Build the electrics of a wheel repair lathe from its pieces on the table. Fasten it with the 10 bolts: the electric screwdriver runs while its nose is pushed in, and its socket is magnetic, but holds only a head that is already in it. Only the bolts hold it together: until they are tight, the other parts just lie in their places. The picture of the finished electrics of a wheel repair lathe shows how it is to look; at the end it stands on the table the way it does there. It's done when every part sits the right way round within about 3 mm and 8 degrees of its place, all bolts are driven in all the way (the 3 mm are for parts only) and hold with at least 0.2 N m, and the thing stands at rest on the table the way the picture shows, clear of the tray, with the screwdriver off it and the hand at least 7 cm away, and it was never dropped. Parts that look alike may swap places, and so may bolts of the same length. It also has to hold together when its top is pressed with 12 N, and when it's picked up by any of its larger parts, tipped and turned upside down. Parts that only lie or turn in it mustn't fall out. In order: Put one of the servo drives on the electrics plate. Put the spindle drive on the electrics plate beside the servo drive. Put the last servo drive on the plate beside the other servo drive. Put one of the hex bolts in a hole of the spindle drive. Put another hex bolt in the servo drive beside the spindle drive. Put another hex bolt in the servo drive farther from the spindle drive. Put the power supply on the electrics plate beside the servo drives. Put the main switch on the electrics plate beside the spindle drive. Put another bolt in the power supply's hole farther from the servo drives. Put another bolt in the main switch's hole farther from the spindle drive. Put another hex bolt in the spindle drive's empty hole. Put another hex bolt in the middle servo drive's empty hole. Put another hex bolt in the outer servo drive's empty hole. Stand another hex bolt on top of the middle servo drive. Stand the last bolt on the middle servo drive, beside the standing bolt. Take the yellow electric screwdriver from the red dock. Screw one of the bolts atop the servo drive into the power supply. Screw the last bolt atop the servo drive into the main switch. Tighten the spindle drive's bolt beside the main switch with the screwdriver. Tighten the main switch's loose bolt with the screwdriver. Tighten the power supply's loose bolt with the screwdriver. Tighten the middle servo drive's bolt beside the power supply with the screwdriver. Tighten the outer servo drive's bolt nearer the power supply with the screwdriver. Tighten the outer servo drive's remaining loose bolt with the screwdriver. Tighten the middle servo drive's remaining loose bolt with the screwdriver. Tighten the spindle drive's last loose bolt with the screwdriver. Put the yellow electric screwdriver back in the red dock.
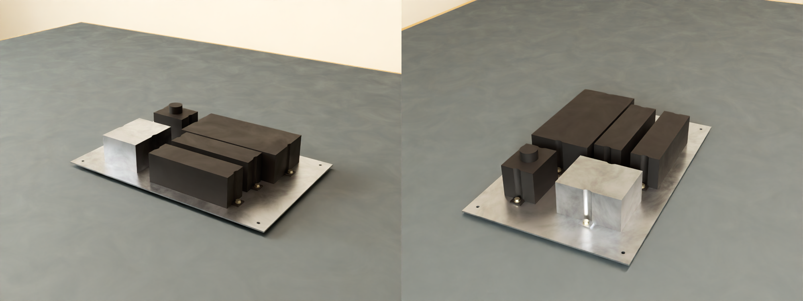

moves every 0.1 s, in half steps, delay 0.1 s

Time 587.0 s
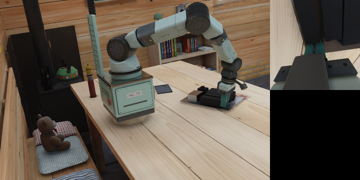C519 R595653594486598511567501574011e558535556

R506474495
R508466494
R507462492
R505468493
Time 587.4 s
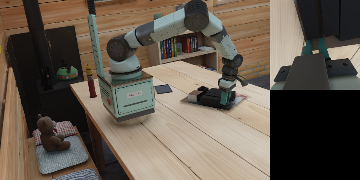C519 R596648593487598511567501574022e556532555

R504484496
hold
hold
R500500500
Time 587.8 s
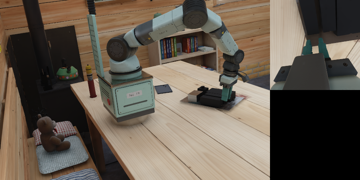C519 R597644592487598511567501574022e555529554

hold
hold
hold
hold
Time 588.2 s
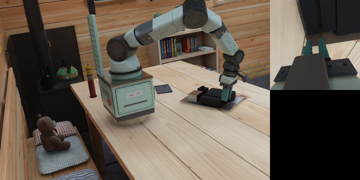C519 R597644592486598511567501574022e555529554

hold
hold
hold
hold
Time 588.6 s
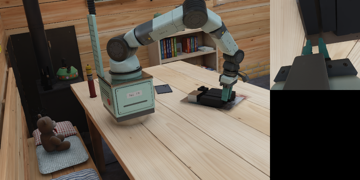C519 R597644592486598511567501574022e555529554

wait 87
R500492500
R498474501501502502500
R496460502501506506500
R493452508501514515500
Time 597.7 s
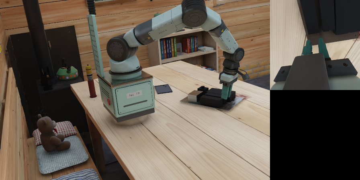C519 R596640592486598512568501573022e554527554

R487442515499522525508
R478428524495532536500
R471414532493540544500
R468410538489542546500
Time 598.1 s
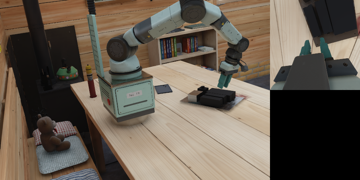C519 R593625596467593515579519558030e553523556

R463414552486542547500
R459426570484542548500
R459442583480542546500
R460458591476542546500
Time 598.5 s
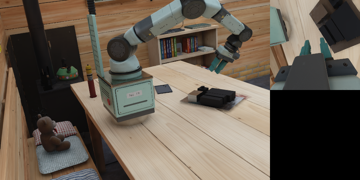C519 R584608609443580520581552528030e554520565

R460472596473540545500
R460482600470540544500
R462488599469540542500
R460492600469540542500e515528548
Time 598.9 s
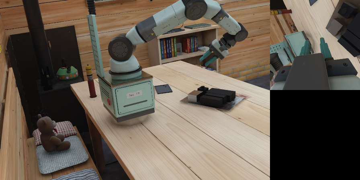C519 R576602630426562525562578490030e558523578

R459494592468538538500
R451496589465538537500
R443498588462538537500
R443502582463538534500
